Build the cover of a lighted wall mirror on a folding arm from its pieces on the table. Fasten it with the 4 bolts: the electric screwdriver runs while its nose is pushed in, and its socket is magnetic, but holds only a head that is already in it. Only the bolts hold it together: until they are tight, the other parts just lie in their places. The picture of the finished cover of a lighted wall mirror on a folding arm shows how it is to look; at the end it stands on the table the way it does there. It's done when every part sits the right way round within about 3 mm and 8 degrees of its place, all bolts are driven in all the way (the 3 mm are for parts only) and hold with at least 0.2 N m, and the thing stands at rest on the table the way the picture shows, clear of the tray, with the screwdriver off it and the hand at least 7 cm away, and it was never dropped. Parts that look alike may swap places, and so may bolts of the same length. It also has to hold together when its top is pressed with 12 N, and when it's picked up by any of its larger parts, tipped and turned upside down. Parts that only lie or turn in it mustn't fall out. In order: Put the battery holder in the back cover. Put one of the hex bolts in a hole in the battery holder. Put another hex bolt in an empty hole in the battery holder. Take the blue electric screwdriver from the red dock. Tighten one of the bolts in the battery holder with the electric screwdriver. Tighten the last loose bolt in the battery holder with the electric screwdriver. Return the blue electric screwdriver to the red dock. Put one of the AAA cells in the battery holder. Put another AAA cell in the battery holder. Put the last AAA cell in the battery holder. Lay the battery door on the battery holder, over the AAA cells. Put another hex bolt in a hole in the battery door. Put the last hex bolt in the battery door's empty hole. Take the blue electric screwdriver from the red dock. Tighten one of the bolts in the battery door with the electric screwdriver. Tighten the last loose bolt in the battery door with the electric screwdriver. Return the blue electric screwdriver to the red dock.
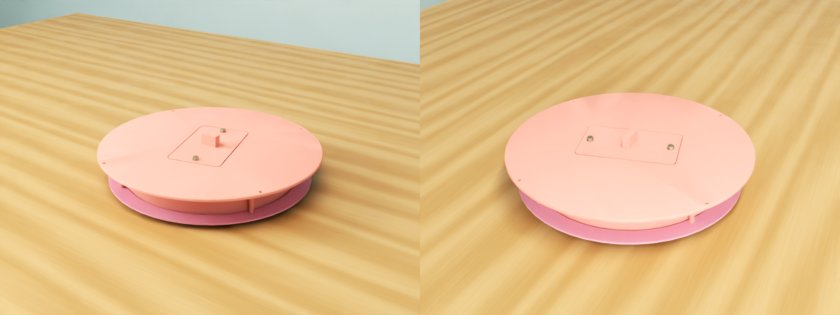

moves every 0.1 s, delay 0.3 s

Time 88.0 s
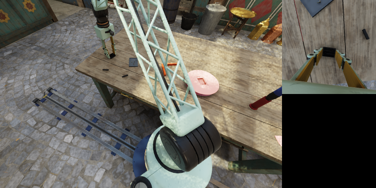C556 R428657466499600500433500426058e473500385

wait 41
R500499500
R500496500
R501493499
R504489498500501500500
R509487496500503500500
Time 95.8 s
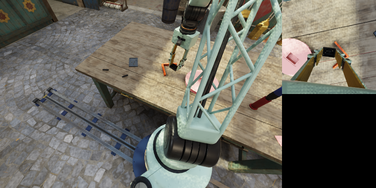C556 R564637405499600501436498577058e555453343

R548507477499517498500
R547508479499517498500
R546509481498517498500
R543509483498515498500
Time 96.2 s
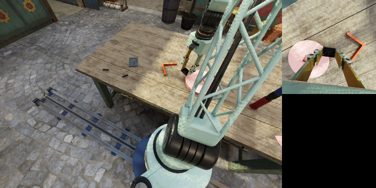C556 R587640395499600501460498592058e566453340

R537509486498513497500
R529506489499510497500
R520505492499507497500
R512503495499504498500
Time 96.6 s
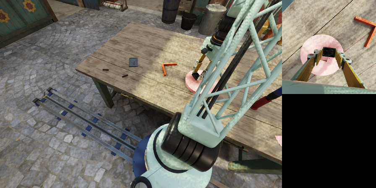C556 R603643388499600500479499598058e578455339

R505502498
R502501500
hold
hold
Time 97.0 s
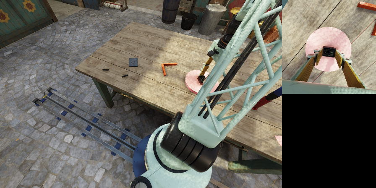C556 R610645385501600500489500599058e581456339

hold
hold
hold
hold
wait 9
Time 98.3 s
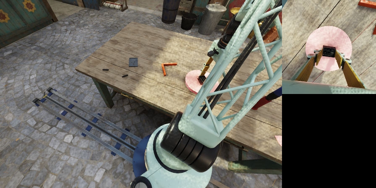C556 R610645385501600499488501599058e581456339

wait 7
R499502500498500500500
R499504500496501500500
R499506501494501500500
R499506501495501499500
R499505501497500499500
R500504500
R501502501
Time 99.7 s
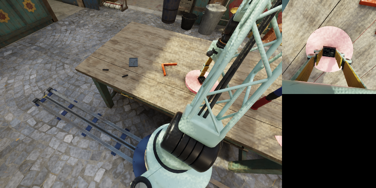C556 R610647386501600494489506599058e581459343

R500502502501500500500
R500501501502500500500
R500500500504500500500
R500500499505500501500
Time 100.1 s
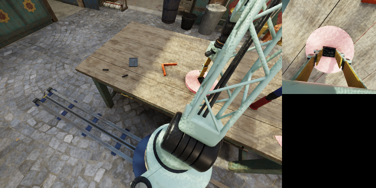C556 R610648386502600492489508599058e582460345

R500501499505500501500
R500502500503500501500
hold
R500500500
